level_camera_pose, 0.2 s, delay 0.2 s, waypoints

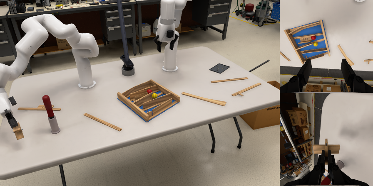R -646 700 874, 49 70 -53, -37 71 60, 7. L 134 516 1316, -3 100 2, 92 2 38, 73. Camera 833, -2 53 85, 100 4 0
R339675469549570447463571560007 L534629579497600502592502538073

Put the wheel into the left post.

R350661472548570448463570560000 L534627572468594508563515576020
